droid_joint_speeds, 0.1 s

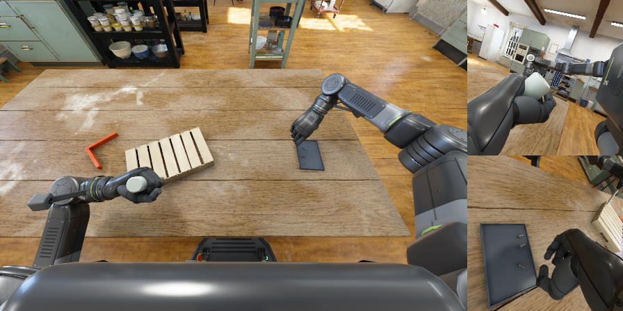R joints 77 42 -79 65 109 -94 -112, 497 -277 807, 8 -4 -100, -68 73 -9, 3, tips 18 34 106, 18 60 108, 7 43 75, -10 40 66, -22 39 60. L joints -18 31 21 127 127 -82 -13, 215 171 946, -45 -84 -30, -72 54 -44, 0, tips 35 -63 103, 20 -37 69, 5 -35 69, -9 -31 65, -21 -30 63. Torso joints 248. Base. Head 0 53. Camera 103 0 1323, 53 0 -85, 0 -100 0

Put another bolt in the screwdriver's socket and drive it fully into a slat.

[0.05, -0.48, -0.17, -0.88, -0.09, -0.59, -0.43, 0.96, 0.000, 0.000, 0.000, 0.000, 0.000, 0.000, 0.000, 0.000, 0.000, 0.000, 0.000, 0.000, 0.000, 0.000, 0.000, 0.00, 0.00, 0.00, 0.00, 0.00, 0.00, 0.00, 1.00, 0.000, 0.000, 0.000, 0.000, 0.000, 0.000, 0.000, 0.000, 0.000, 0.000, 0.000, 0.000, 0.000, 0.000, 0.000, 0.000, 0.000, 0.000, 0.00, 0.00, 0.00]
